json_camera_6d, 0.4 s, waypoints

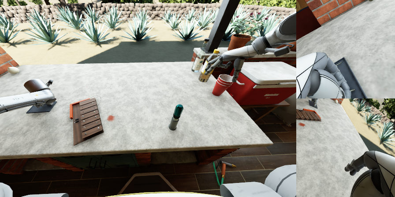R 357 -112 489, 0 70 72, -79 -44 42, 104, tips 9 -10 133, 26 112 135, 7 112 136, -11 43 71. L -724 45 717, -2 58 82, 100 -2 4, 0, tips 18 -44 123, 20 -55 123, 7 -48 74, -11 -44 66. Base. Camera 555, 0 -69 -72
{"right": {"position": [0.357, -0.112, 0.489], "rotation": [-0.610, 0.569, -0.552, -0.793, -0.437, 0.425], "gripper": 0.104, "thumb": [0.009, -0.010, 0.133], "index": [0.026, 0.112, 0.135], "middle": [0.007, 0.112, 0.136], "ring": [-0.011, 0.043, 0.071]}, "left": {"position": [-0.724, 0.045, 0.717], "rotation": [-0.042, -0.818, 0.574, 0.999, -0.024, 0.039], "gripper": 0.000, "thumb": [0.018, -0.044, 0.123], "index": [0.020, -0.055, 0.123], "middle": [0.007, -0.048, 0.074], "ring": [-0.011, -0.044, 0.066]}, "base": [0.000, 0.000, 0.000]}

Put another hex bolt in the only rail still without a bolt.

{"right": {"position": [0.356, -0.112, 0.489], "rotation": [-0.610, 0.569, -0.552, -0.793, -0.437, 0.425], "gripper": 0.103, "thumb": [0.009, -0.010, 0.134], "index": [0.026, 0.112, 0.135], "middle": [0.007, 0.112, 0.136], "ring": [-0.011, 0.043, 0.070]}, "left": {"position": [-0.724, 0.046, 0.718], "rotation": [-0.042, -0.817, 0.575, 0.999, -0.024, 0.038], "gripper": 0.000, "thumb": [0.018, -0.047, 0.121], "index": [0.020, -0.052, 0.122], "middle": [0.007, -0.048, 0.073], "ring": [-0.011, -0.044, 0.065]}, "base": [0.000, 0.000, 0.000]}
